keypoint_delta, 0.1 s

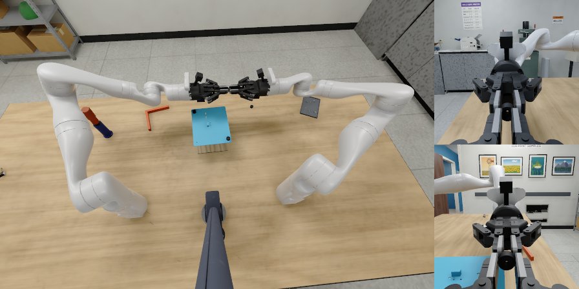R 80 587 595, -100 0 -8, -8 0 100, 17. L 24 587 591, 100 1 9, 9 2 -100, 9. Camera 807, 0 88 47, 100 0 0

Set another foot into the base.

R500500500500500506501500494 L504500500500500495500500504
